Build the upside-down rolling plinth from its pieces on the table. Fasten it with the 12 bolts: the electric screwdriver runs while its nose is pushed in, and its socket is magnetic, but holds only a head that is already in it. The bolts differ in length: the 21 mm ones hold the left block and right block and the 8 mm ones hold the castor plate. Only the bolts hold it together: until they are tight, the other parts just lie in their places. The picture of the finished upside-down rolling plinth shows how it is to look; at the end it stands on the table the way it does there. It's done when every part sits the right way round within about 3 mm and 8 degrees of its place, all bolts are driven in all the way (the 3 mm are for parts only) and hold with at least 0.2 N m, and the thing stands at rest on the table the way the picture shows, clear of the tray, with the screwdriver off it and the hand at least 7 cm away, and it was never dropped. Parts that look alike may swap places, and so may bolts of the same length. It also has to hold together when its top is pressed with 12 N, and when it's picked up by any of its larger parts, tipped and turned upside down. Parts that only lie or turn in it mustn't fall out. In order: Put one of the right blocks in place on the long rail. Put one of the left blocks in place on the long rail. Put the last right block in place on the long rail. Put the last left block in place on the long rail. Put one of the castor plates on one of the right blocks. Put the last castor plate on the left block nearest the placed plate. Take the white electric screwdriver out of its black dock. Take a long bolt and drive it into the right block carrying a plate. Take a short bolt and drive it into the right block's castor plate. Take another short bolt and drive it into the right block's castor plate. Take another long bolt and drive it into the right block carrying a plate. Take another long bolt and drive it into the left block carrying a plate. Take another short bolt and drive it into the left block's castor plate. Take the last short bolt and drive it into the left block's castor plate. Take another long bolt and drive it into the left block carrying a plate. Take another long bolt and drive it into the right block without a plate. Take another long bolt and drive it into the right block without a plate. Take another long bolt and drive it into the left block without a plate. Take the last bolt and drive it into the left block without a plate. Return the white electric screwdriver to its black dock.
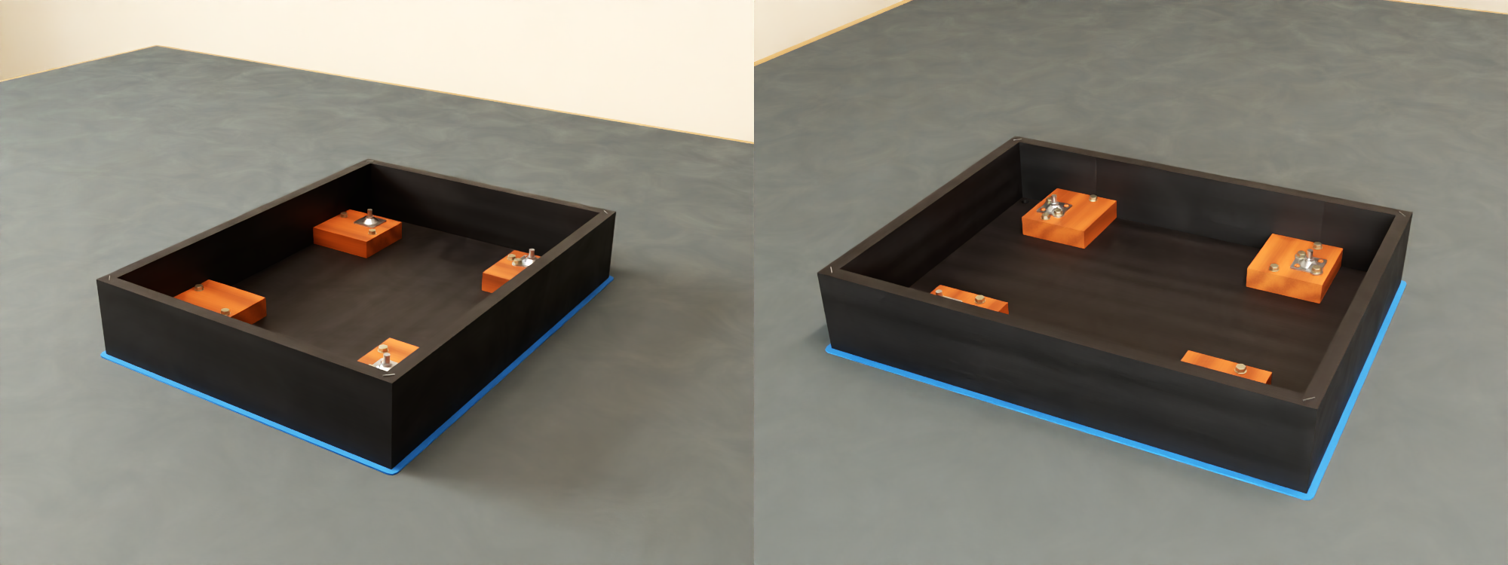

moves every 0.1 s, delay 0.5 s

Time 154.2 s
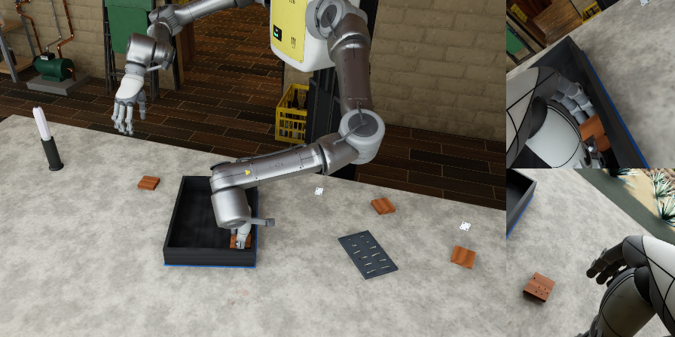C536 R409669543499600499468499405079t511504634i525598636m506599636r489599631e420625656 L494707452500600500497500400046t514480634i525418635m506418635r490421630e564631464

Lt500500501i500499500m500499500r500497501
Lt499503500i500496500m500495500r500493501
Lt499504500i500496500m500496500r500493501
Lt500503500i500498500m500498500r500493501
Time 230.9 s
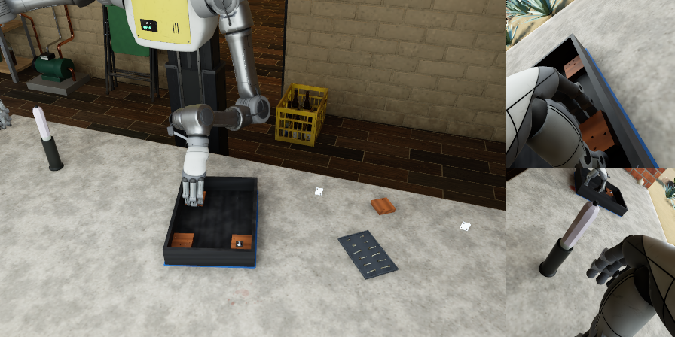C536 R296668547501600499588499453079t511504634i525598636m506599636r489599631e273608642 L456705498500600500502500600045t514479634i525418635m507417635r490419631e500684593

Lt497473493
Lt497473493
Lt497473493
Lt497473493
Lt497473493
Lt497473493
Lt497473493
Lt498473493r499502500
Lt498473493
Lt498473493
Lt498473493r500502500
Lt498473493
Lt498473493
Lt498473493
Lt498473493
Lt498473493
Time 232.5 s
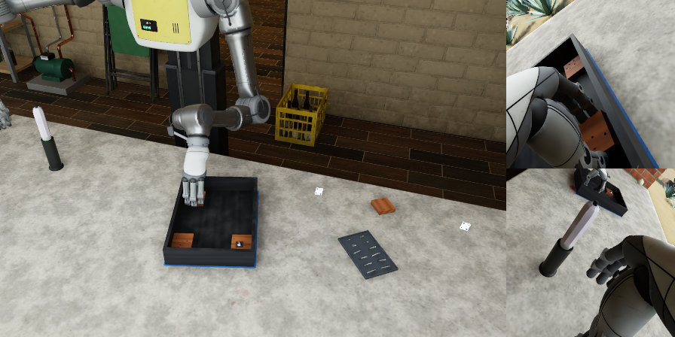C536 R296668547501600499588499453079t511504634i525598636m506599636r489599631e273608642 L456705498500600500502500600045t514479634i525418635m507417635r489419631e500684593

Lt498473493
Lt498473493
Lt498473493
Lt498473493
Lt498473493
Lt498473493
Lt498473493
Lt498473493
Lt498473493
Lt498473493
Lt498473493
Lt498473493
Lt498473493
Lt498473493
Lt498473493
Lt498473494
Lt498473494
Lt498473493
Lt498473493
Lt498473493
Lt498473493
Lt498473493
Lt498473493
Lt498473493
Lt498473493
Lt498473493
Lt498473493
Lt498473493
Lt498473493
Lt498473493
Lt498473493
Lt498473493
Lt498473493
Lt498473493
Lt498473493
L497501501500500499500t498473493
L492502501499499498500t498473493
L492504501499498498500t498473493
L497505501t498476494i499515497
L500504501t499489498i499507499m500503499r500501500
Lt500500499i500499500m500499500r500499500
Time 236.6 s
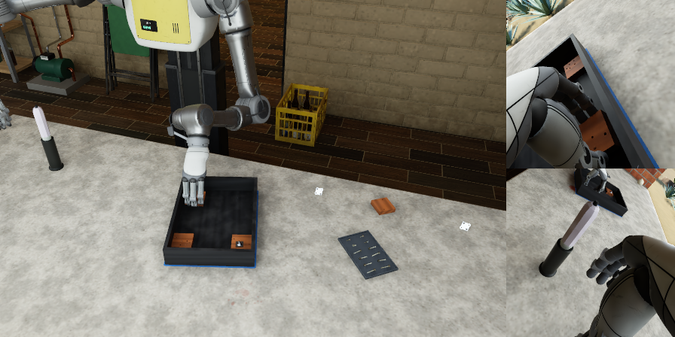C536 R296668547501600499588499453079t511504634i525598636m506599636r489599631e273608642 L456705498501600500502500600045t514479634i525418635m507417635r489419631e500684593

L501502501500500500500t500501500
Li500499500m500499500r500499500
Li500499500m500499500r500499500
Lt500501500i500498500m500498500r500498500
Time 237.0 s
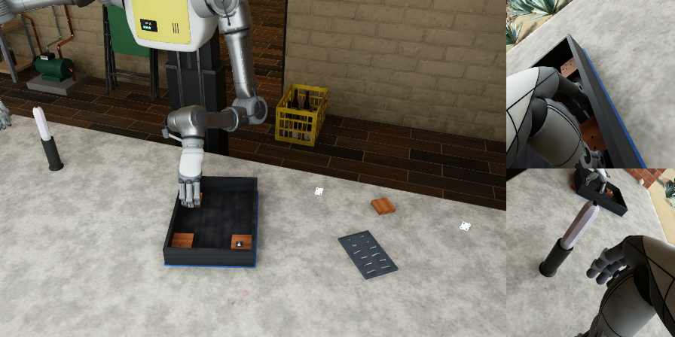C536 R296668547501600499588499453079t511504634i525598636m506599636r489599631e273608642 L454707499503600499500501600045t514479634i526418635m507417635r489419631e498685593

Lt499505500i500495500m500495500r500495500
L501499500i500496500m500497500r500495500
Li500498500m500499500r500497500
Lt500501500
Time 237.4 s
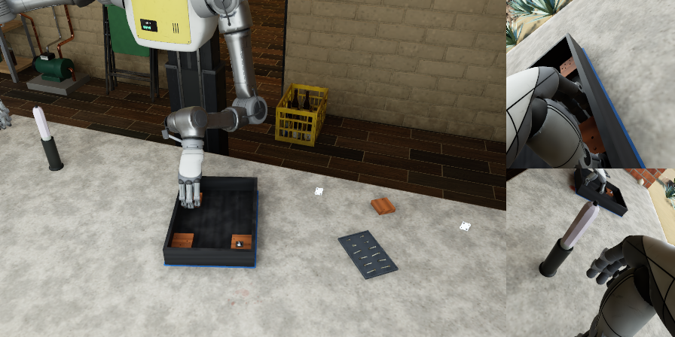C536 R296668547501600499588499453079t511504634i525598636m506599636r489599631e273608642 L453708499503600499500501600050t513482634i525416635m507415635r489416631e498685594

Lt500499500
hold
hold
hold
hold
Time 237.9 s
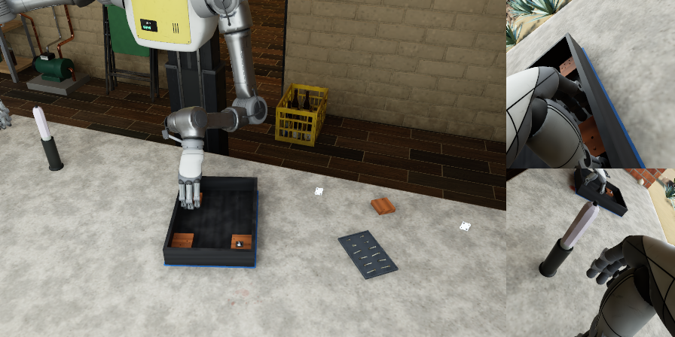C536 R296668547501600499588499453079t511504634i525598636m506599636r489599631e273608642 L453708499503600499500501600057t513486634i525412635m507413635r489412631e498685594

hold
Li499500500
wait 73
L501499501
R501492500 L501492500
R501483500 L501482500
R502471500 L501469500
R502461500 L501461501
R502455501e498479497 L502463501e499493481
R502455501 L502472500
R502464501 L502484500
R502474500
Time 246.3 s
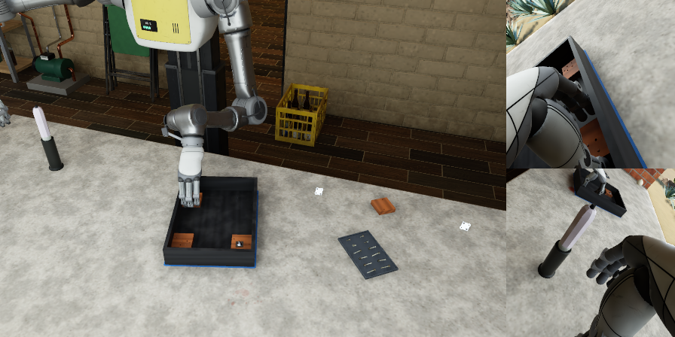C536 R296664547501600499588499453079t511504634i525598636m506599636r489599631e273605642 L453703499503600499500501600057t513486634i525412635m507413635r489412631e497684591

R501485500
R501494501
hold
L501499501
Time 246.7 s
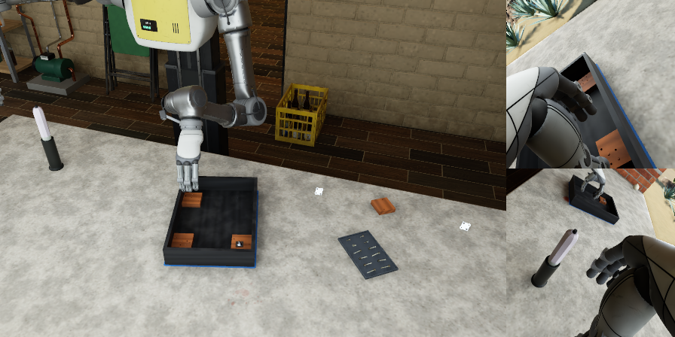C536 R296646547500600499588499452079t511504634i525598636m506599636r489599631e272597642 L454689499503600499500501600057t513486634i525412635m507413635r489412631e497682585

hold
B500502500
B500511500
B500526500
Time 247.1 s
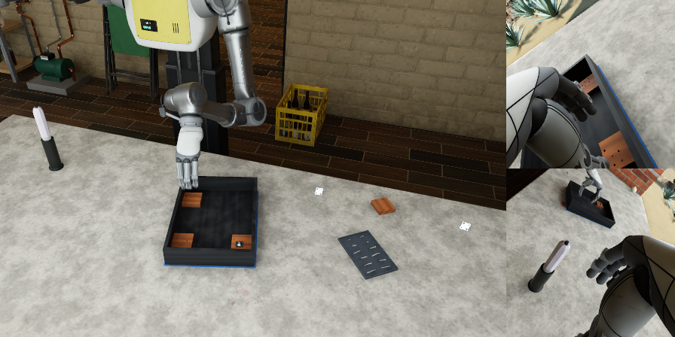C536 R297641547501600499588499453079t511504634i525598636m506599636r489599631e272596642 L454689499503600499500501600057t513486634i525412635m507413635r489412631e497682585

B500541500
B501551500
B501554499
R500499501 B501551499
B500541500
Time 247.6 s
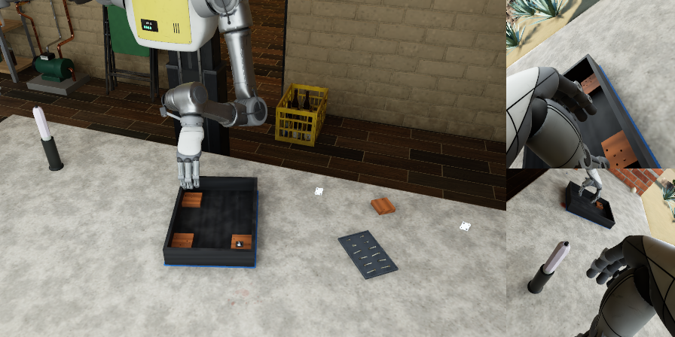C536 R300642546501600499588498452079t511504634i525598636m506599636r489599631e277596640 L457688497504600499500501600057t513486634i525412635m507413635r489412631e502682584

B500526500
hold
hold
hold
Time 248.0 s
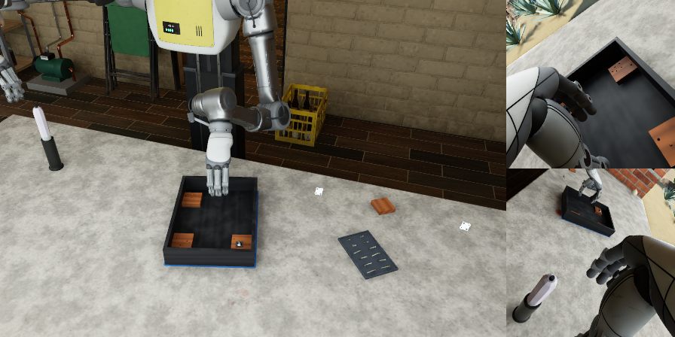C536 R323641538500600500588500452079t511504634i525598636m506599636r489599631e297596634 L480689489503600500500500600057t513486634i525412635m507413635r489412631e522682576

hold
hold
hold
hold
